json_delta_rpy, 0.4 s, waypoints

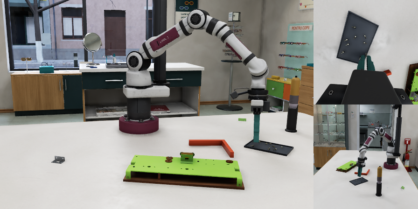R 339 359 40, 12 -3 -99, 84 -53 12, 6. Camera 1318 -231 385, -95 22 -20, 23 97 1

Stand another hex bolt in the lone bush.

{"arm": {"position": {"x": 44.1, "y": -47.4, "z": 18.1}, "rotation": {"roll": -20.3, "pitch": -4.5, "yaw": 23.5}, "grip": 0.00}}
